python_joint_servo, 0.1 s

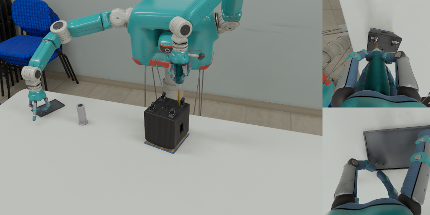R joints 23 79 -42 72 -93 66 75, 375 -629 786, 0 0 -100, -18 98 0, 8, tips 0 -11 111, 96 0 109, 0 11 111, -94 0 111. L joints 139 35 -129 100 -34 54 89, 424 96 1073, 0 0 -100, 79 61 0, 26, tips 0 20 122, 20 0 122, 0 -20 122, -21 0 122. Torso joints 458. Base. Camera 1589 264 1693, -82 -17 -55, -20 98 -1
right.servo_j([0.395, 1.372, -0.739, 1.264, -1.623, 1.160, 1.308])
right.gripper.move(0.008)
right.move_thumb(0.000, -0.011, 0.111)
right.move_index(0.096, 0.000, 0.109)
right.move_middle(0.000, 0.011, 0.111)
right.move_ring(-0.094, 0.000, 0.111)
left.servo_j([2.423, 0.618, -2.256, 1.746, -0.600, 0.949, 1.560])
left.gripper.move(0.026)
left.move_thumb(0.000, 0.020, 0.122)
left.move_index(0.020, 0.000, 0.122)
left.move_middle(0.000, -0.020, 0.122)
left.move_ring(-0.021, 0.000, 0.122)
torso.move(0.458)
base.move(0.000, 0.000, 0.000)

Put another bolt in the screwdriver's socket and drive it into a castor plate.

right.servo_j([0.396, 1.371, -0.739, 1.264, -1.623, 1.162, 1.308])
right.move_index(0.096, 0.000, 0.108)
right.move_ring(-0.097, 0.000, 0.108)
left.servo_j([2.415, 0.614, -2.259, 1.747, -0.603, 0.943, 1.560])
left.gripper.move(0.011)
left.move_thumb(0.000, -0.010, 0.101)
left.move_index(-0.022, 0.003, 0.084)
left.move_middle(0.002, 0.021, 0.088)
left.move_ring(0.019, 0.003, 0.089)
